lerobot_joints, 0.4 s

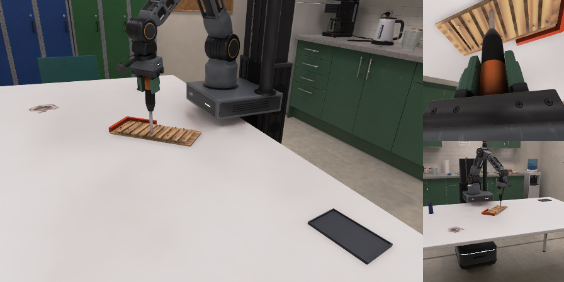R joints -27 23 106 -2 59 -9, 430 180 186, -12 -9 -99, 59 -80 0, 33. Torso joints 480. Base. Camera 726 1208 469, -42 -81 -41, -89 45 3
{"j1.pos": -26.7, "j2.pos": 23.2, "j3.pos": 106.1, "j4.pos": -2.1, "j5.pos": 59.4, "j6.pos": -8.6, "grip.pos": 35, "t1.pos": 479.9, "forward.pos": 0.0, "left.pos": 0.0, "turn_left.pos": 0.0}

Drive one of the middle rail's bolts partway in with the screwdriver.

{"j1.pos": -26.7, "j2.pos": 23.3, "j3.pos": 106.3, "j4.pos": -2.1, "j5.pos": 58.9, "j6.pos": -8.5, "grip.pos": 0, "t1.pos": 479.7, "forward.pos": 0.0, "left.pos": 0.0, "turn_left.pos": 0.0}
